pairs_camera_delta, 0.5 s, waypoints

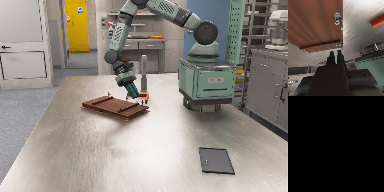R -43 -4 1257, 50 85 -13, 60 -23 77, 12. Camera 443, 0 -96 -29

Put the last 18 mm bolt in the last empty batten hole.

position x=+46 y=+17 z=-93 rotation rx=+7.0 ry=-6.7 rz=+8.5
